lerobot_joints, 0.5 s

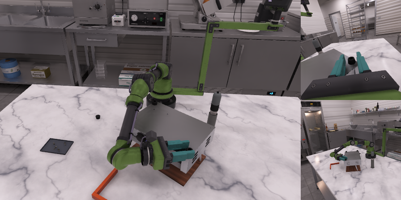R joints 16 72 11 43 10 142 7, 523 90 175, -28 96 -6, 96 28 0, 36. Camera 1017 -8 666, -85 -4 -53, -6 100 2
{"j1.pos": 15.5, "j2.pos": 71.6, "j3.pos": 11.1, "j4.pos": 42.9, "j5.pos": 9.5, "j6.pos": 142.5, "j7.pos": 7.2, "grip.pos": 38}

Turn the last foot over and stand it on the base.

{"j1.pos": 15.7, "j2.pos": 70.2, "j3.pos": 11.2, "j4.pos": 43.7, "j5.pos": 9.6, "j6.pos": 142.9, "j7.pos": 7.6, "grip.pos": 35}
